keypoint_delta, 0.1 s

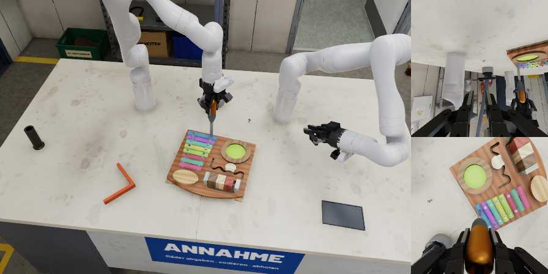R 27 897 941, 2 100 -2, -72 0 -69, 34. L 409 933 851, -56 42 71, -78 1 -62, 20. Camera 1103, 0 75 66, 100 0 0

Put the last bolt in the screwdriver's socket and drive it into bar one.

R500474499475500477525500524 L500500500
